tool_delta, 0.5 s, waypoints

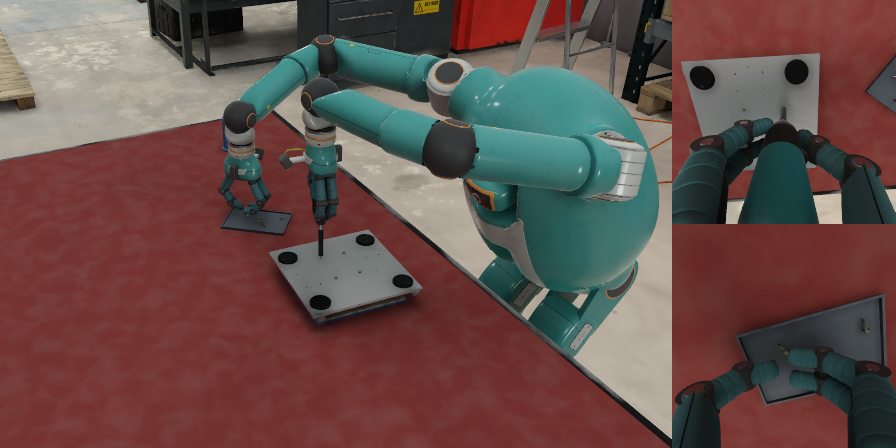R -194 892 1532, 0 100 0, 92 -1 -40, 8, tips 0 -13 130, 12 12 131, -12 12 131. L -15 753 1305, 1 100 -1, -32 1 95, 22, tips 0 20 145, 12 -19 146, -12 -20 146. Base. Camera 913, 1 52 86, 100 -2 0

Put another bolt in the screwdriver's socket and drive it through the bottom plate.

R500500500500500499501t500501500i500500500m500499500 L500500504500500500485t500468483i500522491m500527488 B500500500
